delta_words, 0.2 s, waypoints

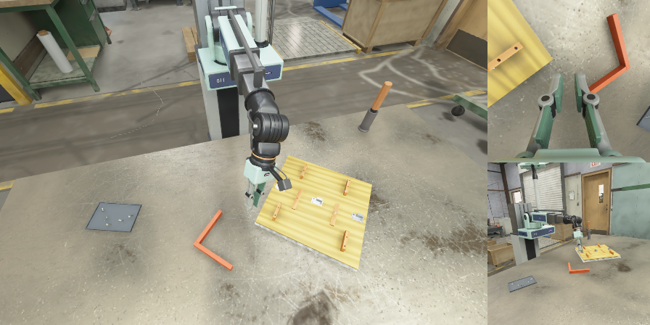R 21 565 316, -17 91 -38, -79 -36 -50, 15. Base. Camera 670, -1 77 64, 100 1 0

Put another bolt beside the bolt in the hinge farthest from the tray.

R left 71 up 1 away 2 tipnear 8 cw 6 tipright 2 B500500500
